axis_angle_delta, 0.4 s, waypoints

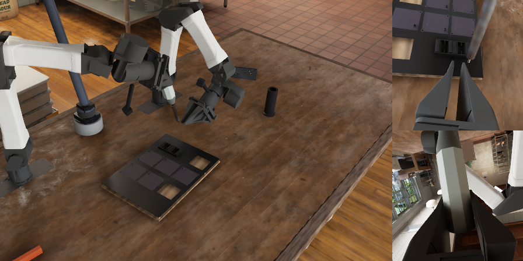R 296 90 273, -1 95 -31, -100 0 3, 34. L 305 173 92, 0 -85 -53, -100 0 0, 12. Camera 1034 -653 883, -51 62 -60, 75 66 4

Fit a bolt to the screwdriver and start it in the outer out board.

right position: 1.0 -1.9 -0.8; rotation: -0.50 0.20 -0.84 17.6; gripper: 2.4
left position: 1.3 -3.9 -0.6; rotation: -0.99 -0.12 -0.06 2.2
